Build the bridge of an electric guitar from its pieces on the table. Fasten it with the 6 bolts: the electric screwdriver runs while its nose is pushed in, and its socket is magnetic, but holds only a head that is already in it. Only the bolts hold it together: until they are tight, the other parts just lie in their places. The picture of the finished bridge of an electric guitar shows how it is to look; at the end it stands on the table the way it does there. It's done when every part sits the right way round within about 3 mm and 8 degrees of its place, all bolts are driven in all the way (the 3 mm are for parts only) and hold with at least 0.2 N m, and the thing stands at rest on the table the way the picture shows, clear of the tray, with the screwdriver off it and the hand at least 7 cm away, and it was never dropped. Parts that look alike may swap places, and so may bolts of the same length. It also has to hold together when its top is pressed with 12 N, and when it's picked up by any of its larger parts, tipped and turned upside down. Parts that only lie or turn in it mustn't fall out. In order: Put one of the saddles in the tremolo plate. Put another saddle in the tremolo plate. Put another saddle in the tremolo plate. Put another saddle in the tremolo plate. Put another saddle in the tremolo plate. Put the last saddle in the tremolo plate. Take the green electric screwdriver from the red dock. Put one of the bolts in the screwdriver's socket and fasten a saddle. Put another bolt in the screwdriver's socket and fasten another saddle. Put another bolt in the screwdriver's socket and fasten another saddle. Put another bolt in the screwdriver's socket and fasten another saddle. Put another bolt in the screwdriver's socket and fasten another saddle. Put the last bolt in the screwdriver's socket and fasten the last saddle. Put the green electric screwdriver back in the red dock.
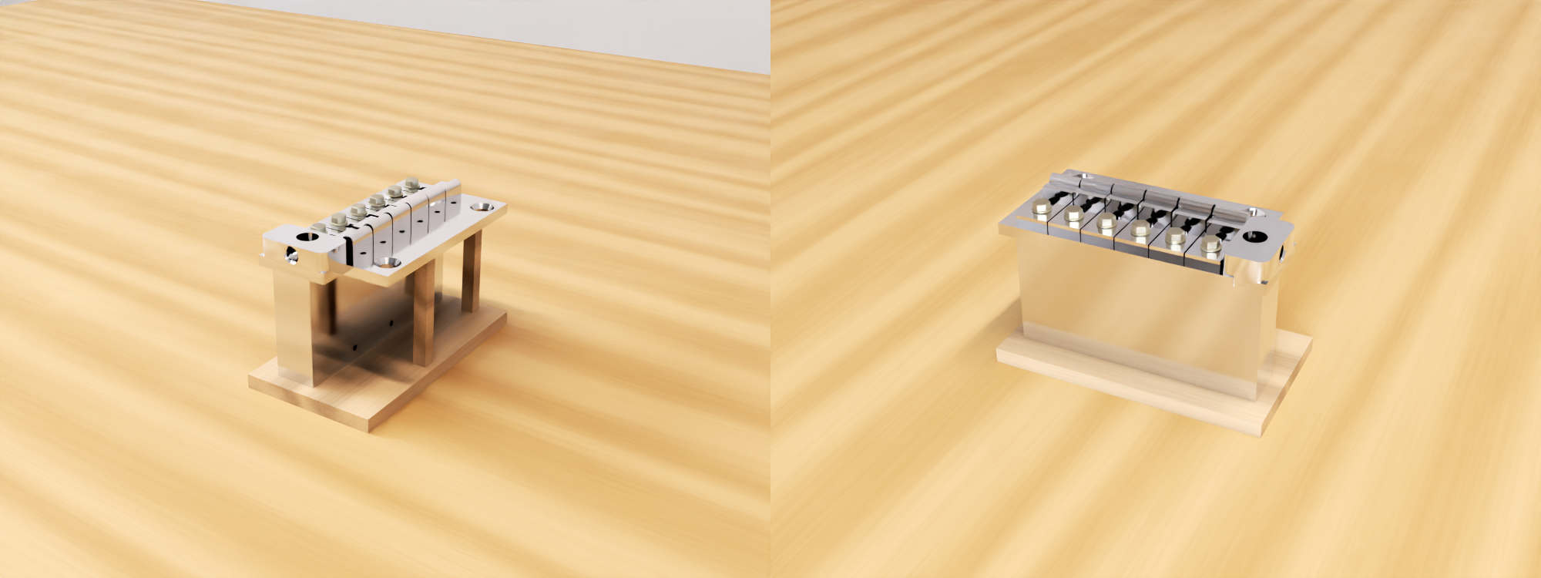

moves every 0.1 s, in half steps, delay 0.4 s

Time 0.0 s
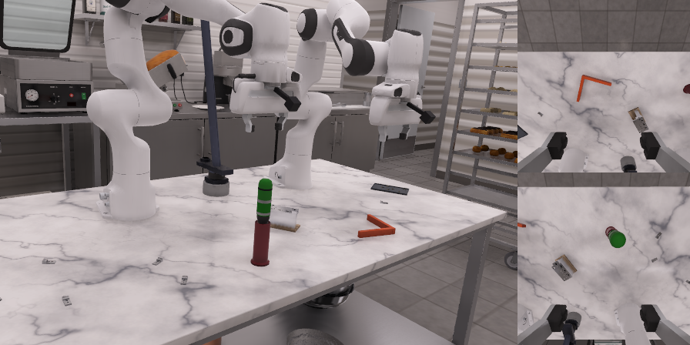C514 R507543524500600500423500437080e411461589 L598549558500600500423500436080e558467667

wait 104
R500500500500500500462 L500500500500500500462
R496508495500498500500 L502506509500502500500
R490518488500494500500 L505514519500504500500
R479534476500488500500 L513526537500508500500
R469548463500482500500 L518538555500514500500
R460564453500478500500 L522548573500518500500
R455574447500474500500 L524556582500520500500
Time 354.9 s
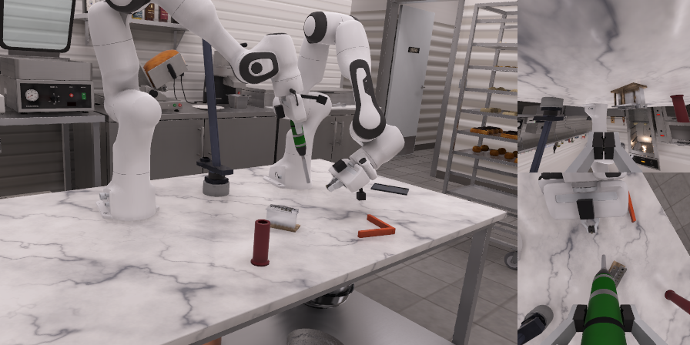C514 R534552589532595505512501401035e410461570 L563600600424564487516500401002e564470664

R508502509500500494500
R503502503
R500500500
hold
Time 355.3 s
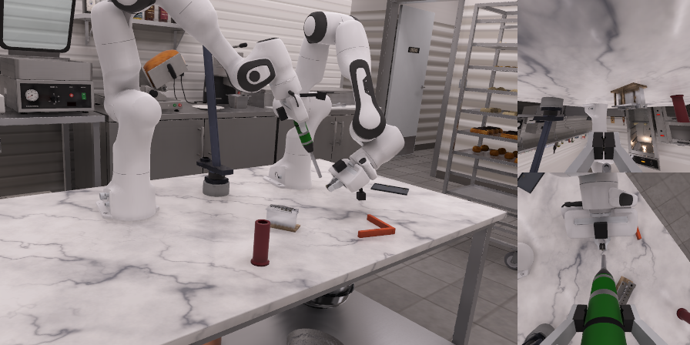C514 R538552595545589508513502401035e412461572 L563600600424564487516500401002e564470664

hold
hold
hold
hold
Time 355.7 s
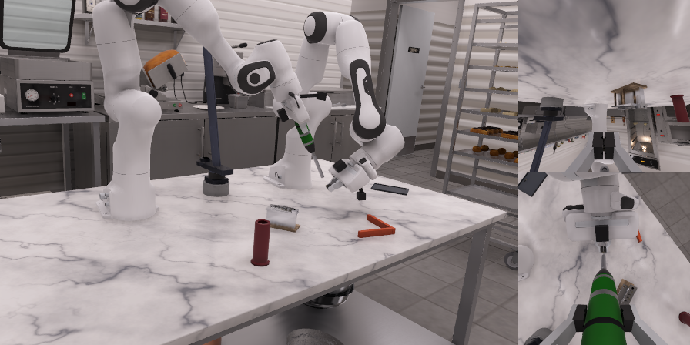C514 R539553596546588508513502401035e413461574 L563600600424564487516500401002e564470664

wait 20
L500498500
L496492498
L492486499
L486480496
L485476494
L489480496
L493488498
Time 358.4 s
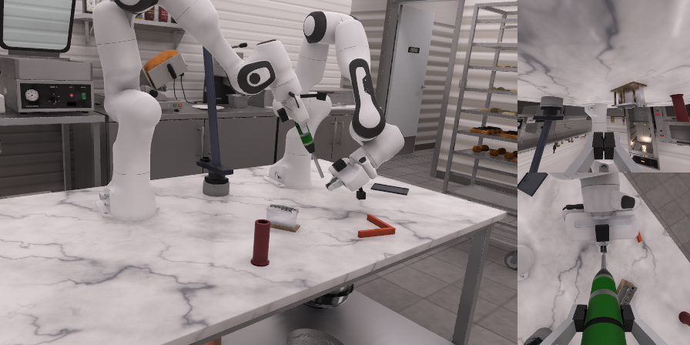C514 R539553596546588508513502401035e413461574 L563599600424564487517500401002e564469664

L496492501
hold
L500498500
hold
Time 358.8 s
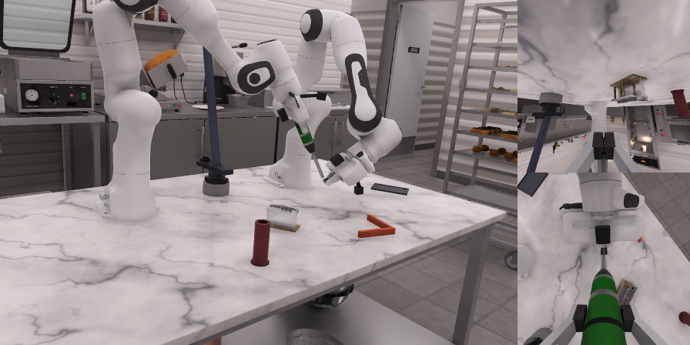C514 R539553596546588508513502401035e413461574 L560595599424564487516500401002e561467668

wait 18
L498498501
L498496501
hold
hold
L498498501
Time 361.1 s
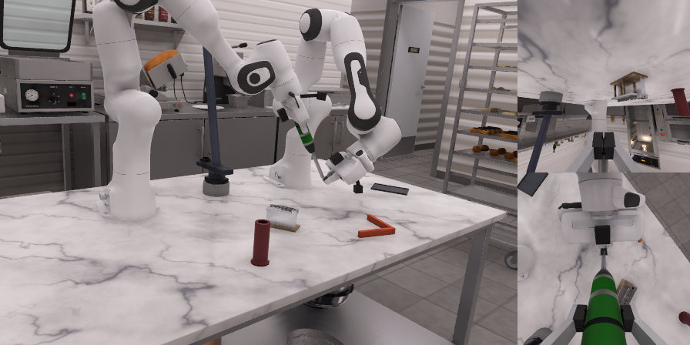C514 R539553596546588508513502401035e413461574 L560594599424564487516500401002e560467669

hold
L497498500
hold
hold
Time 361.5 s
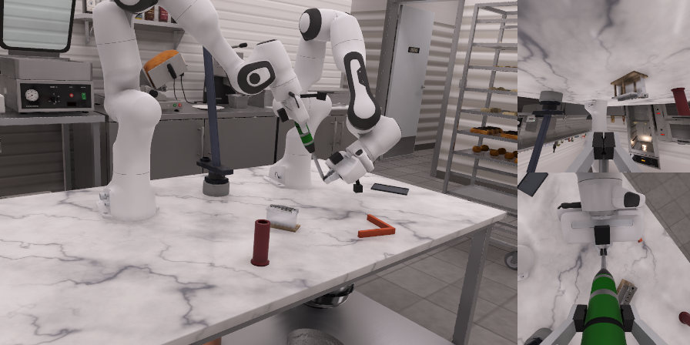C514 R539553596546588508513502401035e413461573 L560594600424564487516500401002e560467669

L500498500
hold
hold
hold
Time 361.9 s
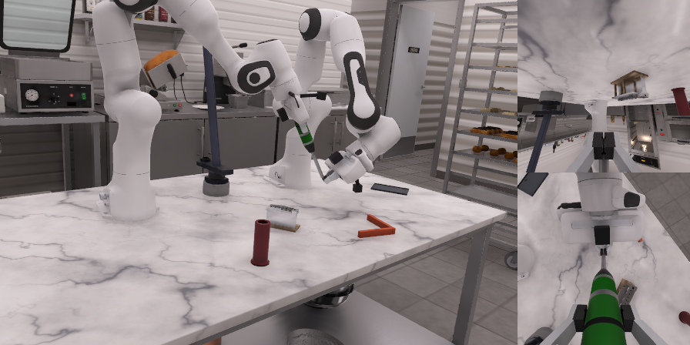C514 R539552596546589508513502401035e413461573 L559593600424564487516500401002e560466669

hold
hold
hold
hold
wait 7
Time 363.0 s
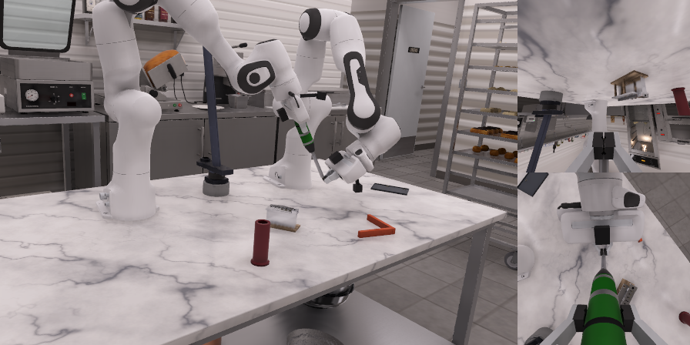C514 R539552596546588508513502401035e413461573 L559593600424564487516500401002e560466670

R502500499494490500500
R501500502487476498500
R501500502482468497500
R501500502482466497500
R502502499487476498500
hold
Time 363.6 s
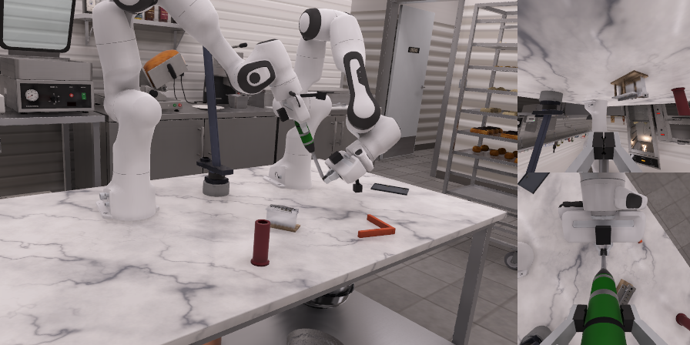C514 R539552596546589508518500402035e413461573 L559593600424564487516500401002e560466670

hold
hold
hold
hold
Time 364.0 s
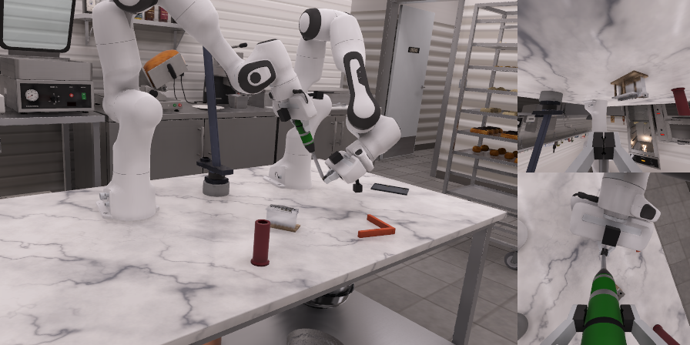C514 R539552596546589508538489408035e413461572 L559593600424564487517500401002e560466670

hold
hold
hold
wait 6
R500500500496492498500
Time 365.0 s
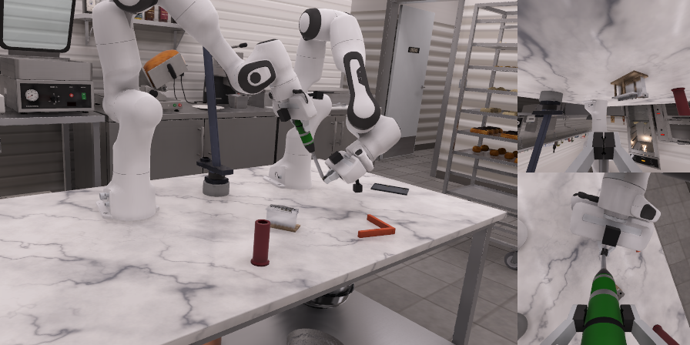C514 R539552596546589508538489408035e413461572 L559593600424564487516500401002e560466669

R501500502489478496500
R501500502485470497500e505502490
R501500502482466497500
R500500500487474498500
R501500502493488498500 L500498500
hold
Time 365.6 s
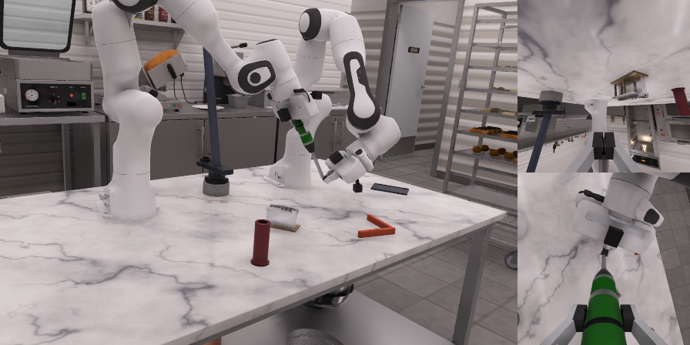C514 R539552596546589508547483413035e413461572 L559593600424564487516500401002e560466670

hold
hold
hold
hold
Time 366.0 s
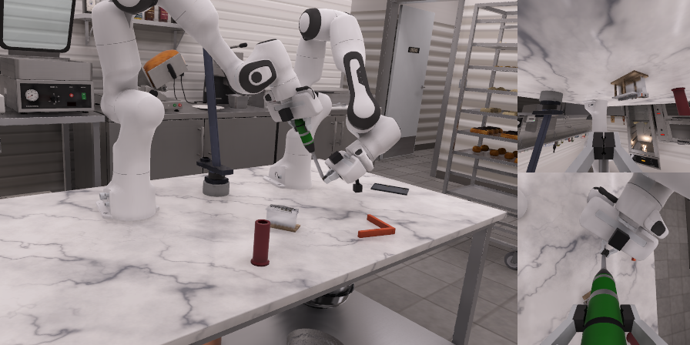C514 R539552597546589508559476423035e414462571 L559593600424564487516500401002e560466670

hold
hold
hold
hold
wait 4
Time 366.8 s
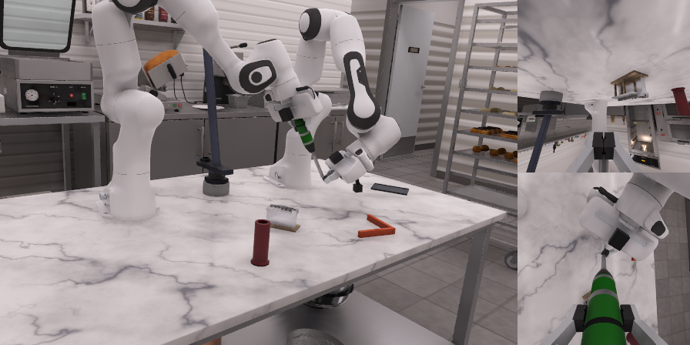C514 R539552596546589508559476423035e414462571 L560593600424564487516500401002e560466670

R500500500497494500500
R500502500490480498500
R500502500485470497500 L500498500
R500498500482466497500 L500498500
R500498500486472499500
R501500502493486498500
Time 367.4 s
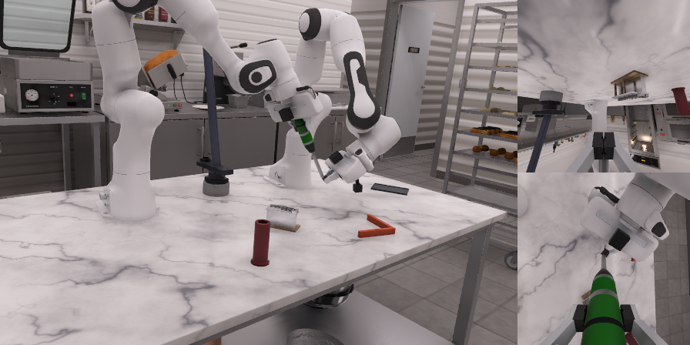C514 R539553596546589508562475426035e414462571 L559593600424564487516500401002e560466670

hold
R500500500500500500500
hold
hold
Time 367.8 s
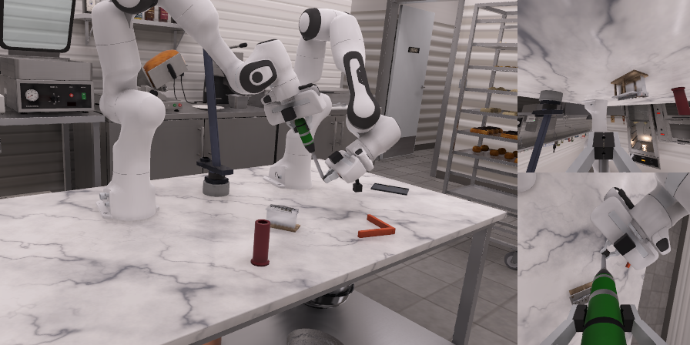C514 R539553597546589508576466445035e414462570 L559593600424564487516500401001e560466670

hold
hold
hold
hold
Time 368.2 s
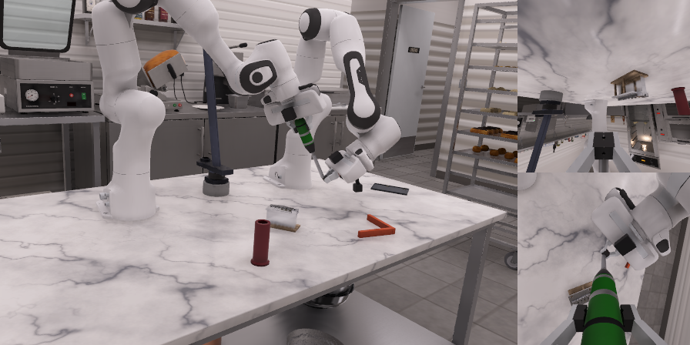C514 R539553597546588508576465445035e414462570 L559593600424564487516500401000e560466670

hold
R500498500
hold
hold
L500500500500500500514
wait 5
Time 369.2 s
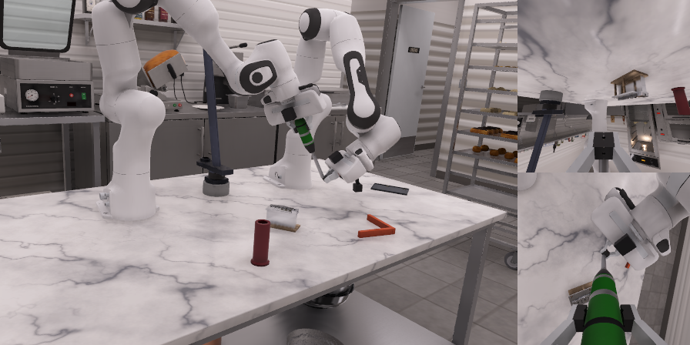C514 R539553597546589508576466445035e414462570 L559593600424564487516500401000e560466670

hold
hold
hold
hold
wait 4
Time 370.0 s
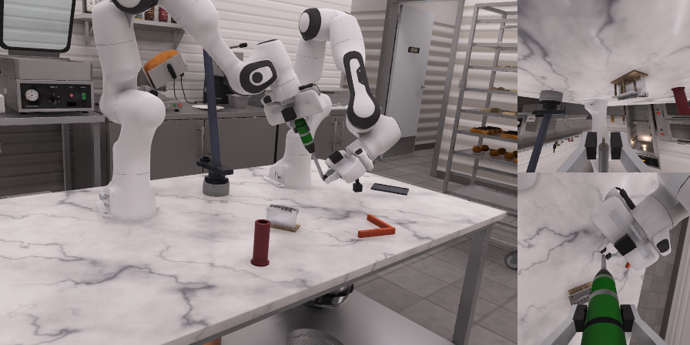C514 R539553597546589508576466445035e414462570 L559593600424564487516500401014e560466670

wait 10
R497492500 L506496500
R493486498 L515490503
R489484493501500502500 L528486508502494499500
R485490489500500506500 L537488513503488500495
R480498480498500513500 L549496521506480500500
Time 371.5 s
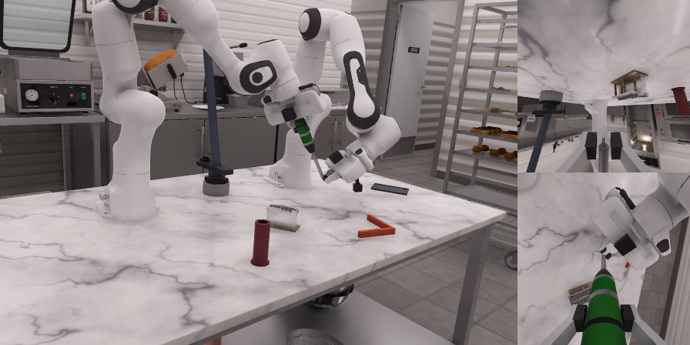C514 R539553597546589508576466445035e414462570 L559593600424564487516500401014e560466670

R474506469497500521500e488504476 L560502528507470499500
R470514455496500527500 L566506528507466499500
R466520445495500531500 L567510530509464498500
R465524443494500534500 L565514531510462499500
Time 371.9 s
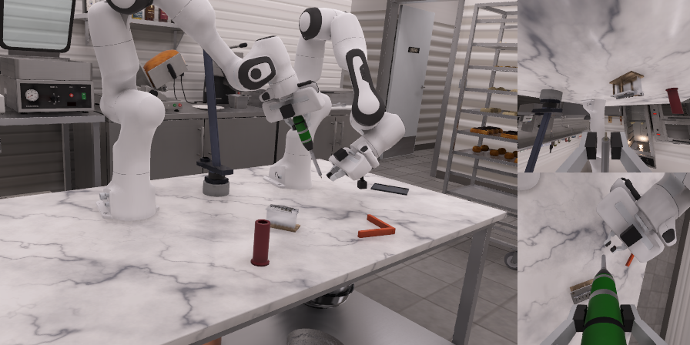C514 R537550595544589508576467445035e411462567 L565591601425564485521501402012e560465672

R465522446496502532500 L564514530510462499500
R468522453495502528500 L563514531509464498500
R474524459494500524500 L562514534509464498500
R483526470496500519500 L562512536507464499500
